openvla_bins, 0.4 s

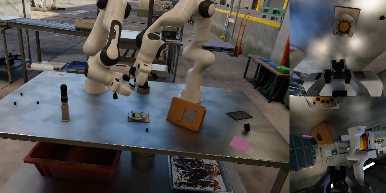R -70 -53 1343, 83 31 45, -24 -53 81, 10. L -50 -82 1328, -34 81 48, 12 55 -83, 26. Camera 1460, 9 -91 -40

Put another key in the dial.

128 128 128 128 128 128 0 127 131 130 128 128 128 84
